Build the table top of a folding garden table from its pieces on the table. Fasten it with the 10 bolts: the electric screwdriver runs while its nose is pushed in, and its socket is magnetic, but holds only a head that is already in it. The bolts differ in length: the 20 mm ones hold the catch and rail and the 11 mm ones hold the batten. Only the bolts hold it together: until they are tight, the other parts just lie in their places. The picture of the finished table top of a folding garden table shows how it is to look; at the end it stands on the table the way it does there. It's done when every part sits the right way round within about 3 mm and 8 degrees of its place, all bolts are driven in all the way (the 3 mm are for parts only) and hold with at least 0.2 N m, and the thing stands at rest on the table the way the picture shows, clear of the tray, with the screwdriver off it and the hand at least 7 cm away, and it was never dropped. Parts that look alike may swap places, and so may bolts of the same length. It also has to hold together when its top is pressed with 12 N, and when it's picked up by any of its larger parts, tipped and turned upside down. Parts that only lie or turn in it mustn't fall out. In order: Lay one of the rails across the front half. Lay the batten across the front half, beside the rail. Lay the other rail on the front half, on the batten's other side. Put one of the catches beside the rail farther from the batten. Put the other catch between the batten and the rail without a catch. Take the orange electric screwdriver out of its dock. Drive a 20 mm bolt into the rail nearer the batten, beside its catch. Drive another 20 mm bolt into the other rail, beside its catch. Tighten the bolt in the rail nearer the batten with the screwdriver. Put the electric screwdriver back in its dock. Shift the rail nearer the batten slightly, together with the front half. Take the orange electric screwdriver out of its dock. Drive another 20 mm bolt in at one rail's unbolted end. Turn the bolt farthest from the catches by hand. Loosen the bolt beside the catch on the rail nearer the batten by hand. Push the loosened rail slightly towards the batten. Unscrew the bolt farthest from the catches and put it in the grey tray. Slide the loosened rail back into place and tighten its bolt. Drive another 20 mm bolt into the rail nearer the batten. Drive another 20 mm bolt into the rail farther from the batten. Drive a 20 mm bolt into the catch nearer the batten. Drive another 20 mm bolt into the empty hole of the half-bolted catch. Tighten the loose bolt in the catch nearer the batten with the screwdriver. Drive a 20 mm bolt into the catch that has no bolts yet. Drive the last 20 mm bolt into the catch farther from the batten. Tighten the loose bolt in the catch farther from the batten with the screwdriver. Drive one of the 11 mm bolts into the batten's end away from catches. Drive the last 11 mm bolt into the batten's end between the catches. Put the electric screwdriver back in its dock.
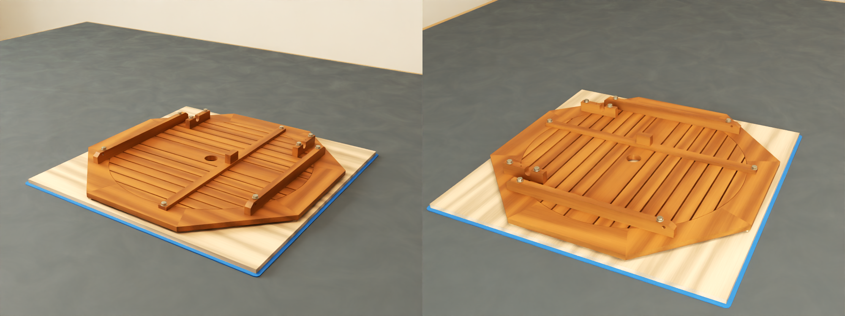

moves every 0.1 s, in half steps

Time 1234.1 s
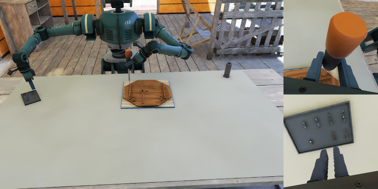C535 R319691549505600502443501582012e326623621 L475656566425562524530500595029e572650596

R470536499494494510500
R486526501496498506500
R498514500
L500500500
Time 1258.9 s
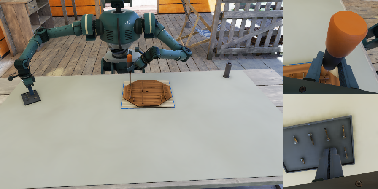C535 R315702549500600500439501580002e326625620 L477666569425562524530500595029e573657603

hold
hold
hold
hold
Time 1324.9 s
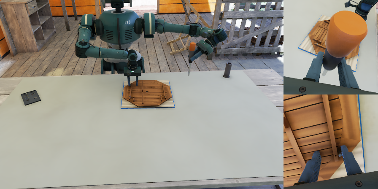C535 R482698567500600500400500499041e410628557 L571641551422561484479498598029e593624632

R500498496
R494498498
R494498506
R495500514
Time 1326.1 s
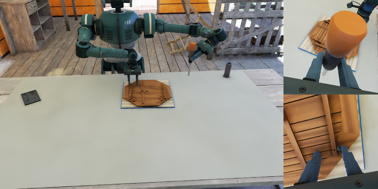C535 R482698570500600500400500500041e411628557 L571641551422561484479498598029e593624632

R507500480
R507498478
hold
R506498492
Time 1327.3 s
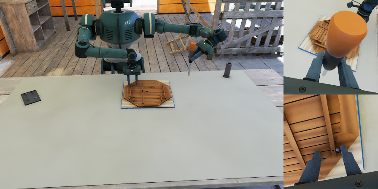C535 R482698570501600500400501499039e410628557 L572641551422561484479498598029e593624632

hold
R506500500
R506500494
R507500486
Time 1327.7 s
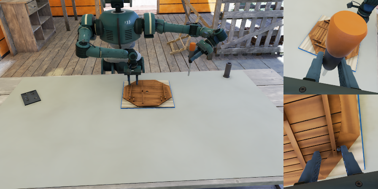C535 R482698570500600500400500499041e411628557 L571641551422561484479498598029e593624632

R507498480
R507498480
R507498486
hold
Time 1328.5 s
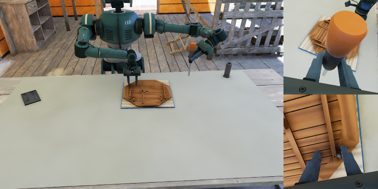C535 R482697567501600500400501499039e409628557 L572641551422561484479498598029e593624632

R499500516
R501500516
R506500510
R512500505
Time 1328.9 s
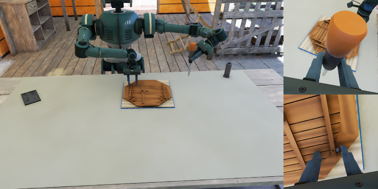C535 R482697570501600500400501499039e410628557 L572641551422561484479498598029e593624632

hold
R506500500
R506500494
R507500486
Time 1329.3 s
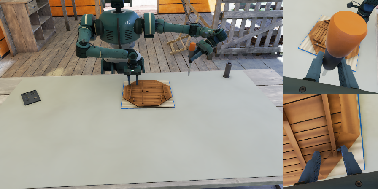C535 R482698570500600500400500500041e411628557 L571641551422561484479498598029e593624632

R507500480
R507498480
R507498486
hold
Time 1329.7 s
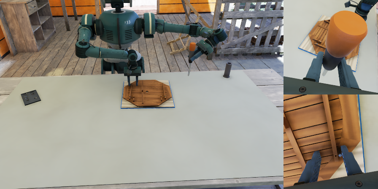C535 R482698567500600500400500499041e410628557 L571641551422561484479498598029e593624632

R500498496
R494498500
R494498506
R495500512
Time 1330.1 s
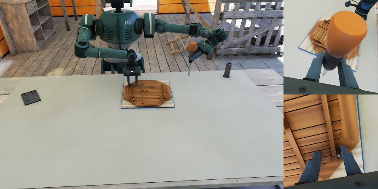C535 R482697567501600500400501499039e409628557 L572641551422561484479498598029e593624632

R499500516
R499500518
hold
hold
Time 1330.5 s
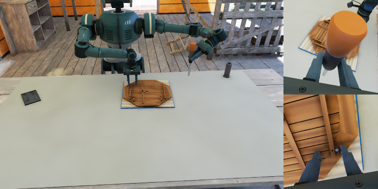C535 R482697570501600500400501499039e409628557 L572641551422561484479498598029e593624632

hold
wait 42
R500496502
R500492500
R500486500
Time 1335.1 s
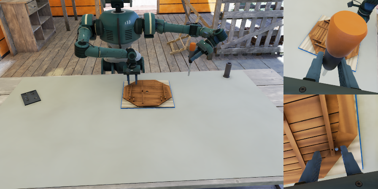C535 R482697570501600500400501499039e409627557 L572641551422561484479498598029e593624632

R496486498500500500473
R492488496
R490492494
R488498493
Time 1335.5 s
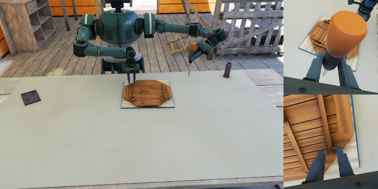C535 R480694569501600500400501499019e407626557 L572641551422561484479498598029e593624632

R488502493
R492502496500500502500
R496502498
R498500500
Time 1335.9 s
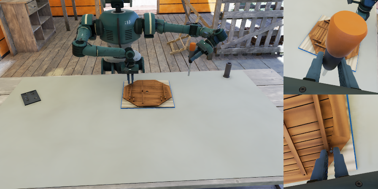C535 R478694568500600500400500499012e406626557 L572641551422561484479498598029e593624632

hold
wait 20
R500502500
R500506500
R500508500
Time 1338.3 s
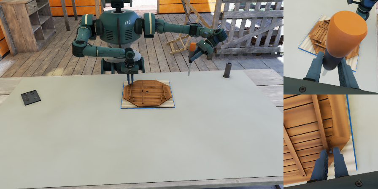C535 R478695568500600500400500499012e406626557 L572641551422561484479498598029e593624632

R500506500
R500504500
R500504500
R500504500
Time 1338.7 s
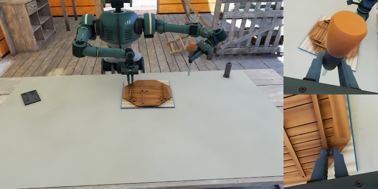C535 R478696568500600500400500499012e406626557 L572641551422561484479498598029e593624632

R500500500
hold
hold
hold
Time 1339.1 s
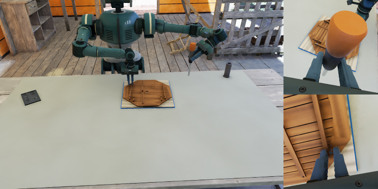C535 R478696568500600500400500499012e406626557 L572641551422561484479498598029e593624632

hold
hold
hold
hold
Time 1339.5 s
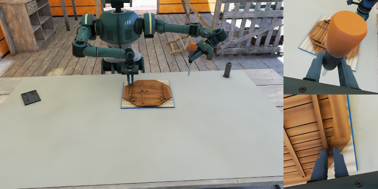C535 R478696568500600500400500499012e406626557 L572641551422561484479498598029e593624632

hold
hold
hold
hold
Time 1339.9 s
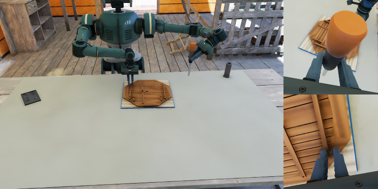C535 R478696568500600500400500499012e406626557 L572641551422561484479498598029e593624632

hold
hold
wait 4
R498500500
hold
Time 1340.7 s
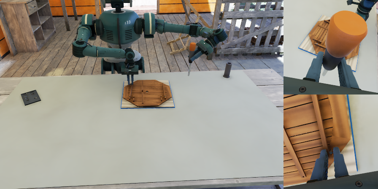C535 R478696568500600500400500499012e406626557 L572641551422561484479498598029e593624632

hold
R500498500
hold
hold
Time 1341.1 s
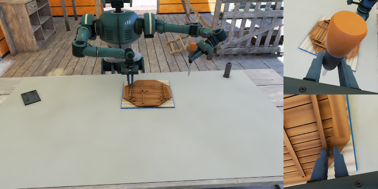C535 R478696568500600500400500499012e406626557 L572641551422561484479498598029e593624632

hold
hold
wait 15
R500500500500500500497
hold
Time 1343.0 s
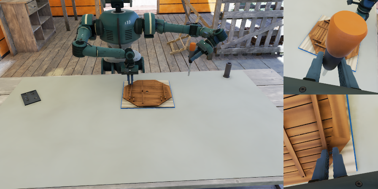C535 R478696568500600500400500499009e406626557 L572641551422561484479498598029e593624632

R500500500500500500497
hold
R498500500500500500497
hold
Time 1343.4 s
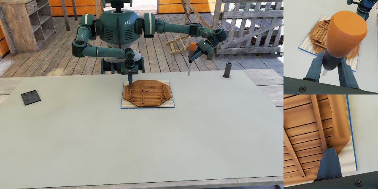C535 R478696568500600500400500499000e406626557 L572641551422561484479498598029e593624632

R500500500
hold
hold
hold
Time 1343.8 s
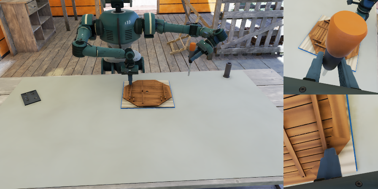C535 R478696568500600500400500499000e406626557 L572641551422561484479498598029e593624632

hold
hold
hold
hold
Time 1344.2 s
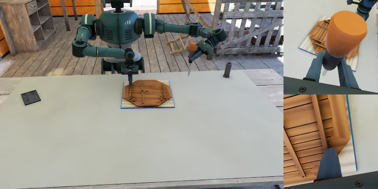C535 R478696568500600500400500499000e406626557 L572641551422561484479498598029e593624632

hold
hold
hold
hold
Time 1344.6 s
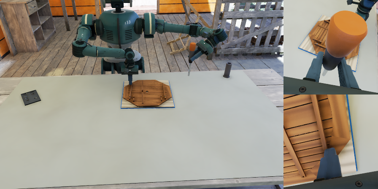C535 R478696568500600500400500499000e406626557 L572641551422561484479498598029e593624632

hold
hold
hold
hold
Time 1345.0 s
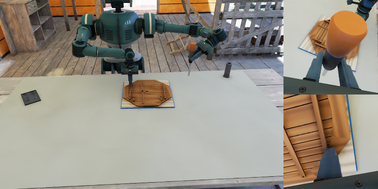C535 R478696568500600500400500499000e406626557 L572641551422561484479498598029e593624632

hold
hold
hold
hold
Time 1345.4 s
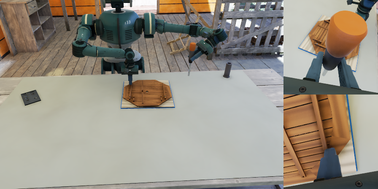C535 R478696568500600500400500499000e406626557 L572641551422561484479498598029e593624632

hold
hold
hold
hold
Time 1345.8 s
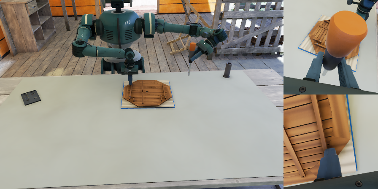C535 R478696568500600500400500499000e406626557 L572641551422561484479498598029e593624632

hold
hold
hold
hold
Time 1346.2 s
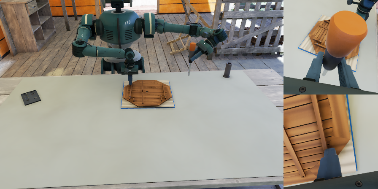C535 R478696568500600500400500499000e406626557 L572641551422561484479498598029e593624632

hold
hold
hold
hold
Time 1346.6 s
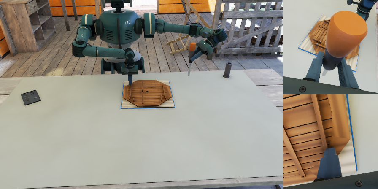C535 R478696568500600500400500499000e406626557 L572641551422561484479498598029e593624632

hold
hold
hold
hold
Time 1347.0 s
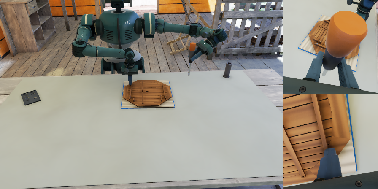C535 R478696568500600500400500499000e406626557 L572641551422561484479498598029e593624632

hold
hold
hold
hold
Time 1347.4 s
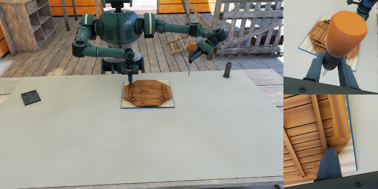C535 R478696568500600500400500499000e406626557 L572641551422561484479498598029e593624632

hold
hold
hold
hold
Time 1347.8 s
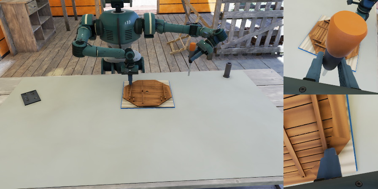C535 R478696568500600500400500499000e406626557 L572641551422561484479498598029e593624632

hold
hold
hold
hold
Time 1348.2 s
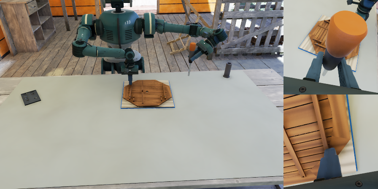C535 R478696568500600500400500499000e406626557 L572641551422561484479498598029e593624632

hold
hold
hold
hold
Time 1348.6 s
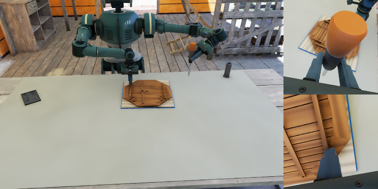C535 R478696568500600500400500499000e406626557 L572641551422561484479498598029e593624632

hold
hold
hold
hold
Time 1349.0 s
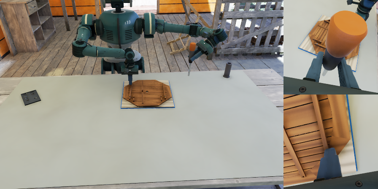C535 R478696568500600500400500499000e406626557 L572641551422561484479498598029e593624632

hold
R500500500500500500514
R500500500500500500512
hold
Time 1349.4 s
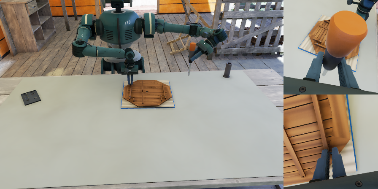C535 R478696568500600500400500499011e406626557 L572641551422561484479498598029e593624632

hold
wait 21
R500502500
hold
hold
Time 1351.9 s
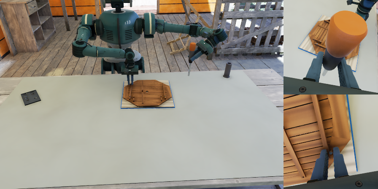C535 R478696568500600500400500499012e406626557 L572641551422561484479498598029e593624632

hold
hold
hold
hold
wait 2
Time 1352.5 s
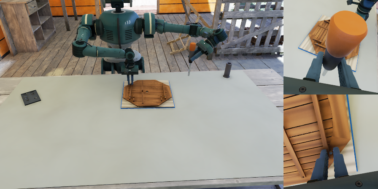C535 R478696568500600500400500499012e406626557 L572641551422561484479498598029e593624632

hold
hold
hold
hold
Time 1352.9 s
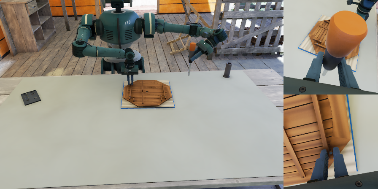C535 R478696568500600500400500499012e406626557 L572641551422561484479498598029e593624632

hold
hold
hold
hold
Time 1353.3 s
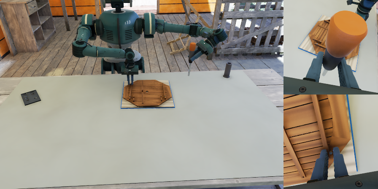C535 R478696568500600500400500499012e406626557 L572641551422561484479498598029e593624632

hold
hold
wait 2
R500500500500500500497
hold
